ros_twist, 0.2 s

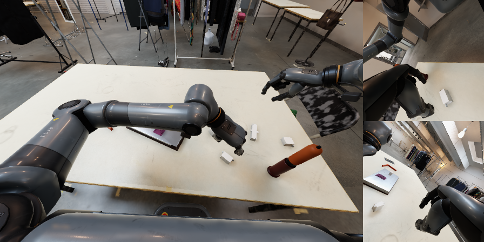R 520 -331 241, 22 26 -94, 60 72 34, 15, tips 16 24 124, 26 69 125, 6 44 75, -13 40 66. L 347 -159 145, 24 -25 -94, 56 83 -8, 36, tips 17 -10 124, 27 -82 125, 6 -44 75, -13 -40 67. Base. Camera 127 2 538, 64 2 -77, 4 -100 0

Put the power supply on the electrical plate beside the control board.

right_twist: {linear: {x: 0.000, y: 0.000, z: 0.000}, angular: {x: 0.00, y: 0.00, z: 0.00}}
right_gripper: {position: 0.016}
right_thumb: {thumb_x: 0.000, thumb_y: 0.000, thumb_z: 0.000}
right_index: {index_x: 0.000, index_y: 0.000, index_z: 0.000}
right_middle: {middle_x: 0.000, middle_y: 0.000, middle_z: 0.000}
right_ring: {ring_x: 0.000, ring_y: 0.000, ring_z: 0.000}
left_twist: {linear: {x: -0.038, y: -0.071, z: -0.143}, angular: {x: 0.04, y: -0.02, z: -0.13}}
left_gripper: {position: 0.036}
left_thumb: {thumb_x: 0.000, thumb_y: 0.000, thumb_z: 0.000}
left_index: {index_x: 0.000, index_y: 0.000, index_z: 0.000}
left_middle: {middle_x: 0.000, middle_y: 0.000, middle_z: 0.000}
left_ring: {ring_x: 0.000, ring_y: 0.000, ring_z: 0.000}
cmd_vel: {linear: {x: 0.000, y: 0.000}, angular: {z: 0.00}}
